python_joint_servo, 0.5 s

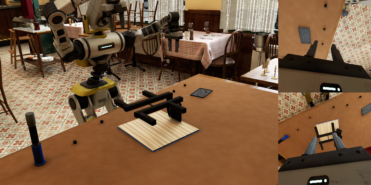R joints 145 28 -96 86 -38 105 -107, 330 -84 503, 0 12 -99, 12 99 12, 51. L joints 68 101 -43 122 -72 109 -64, 265 417 294, 0 0 -100, -100 0 0, 45. Torso joints 378. Base. Camera 1385 -926 690, -69 63 -37, 69 73 -4
right.servo_j([2.525, 0.483, -1.682, 1.505, -0.665, 1.829, -1.867])
right.gripper.move(0.051)
left.servo_j([1.190, 1.767, -0.744, 2.129, -1.254, 1.907, -1.124])
left.gripper.move(0.045)
torso.move(0.378)
base.move(0.000, 0.000, 0.000)

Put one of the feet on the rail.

right.servo_j([2.384, 0.820, -1.730, 1.905, -0.644, 1.310, -1.481])
right.gripper.move(0.028)
left.servo_j([1.100, 1.938, -1.046, 2.088, -1.391, 1.555, -1.370])
left.gripper.move(0.030)
